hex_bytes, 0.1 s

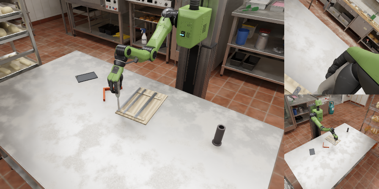R -141 685 970, -4 100 -2, -43 -3 -90, 23, tips 15 20 124, 23 57 125, 6 58 125, -11 43 56. Base. Camera 845, 0 59 81, 100 0 0

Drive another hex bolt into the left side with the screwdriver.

800800800800800800EC8800800800800800800800800800800800800800800800
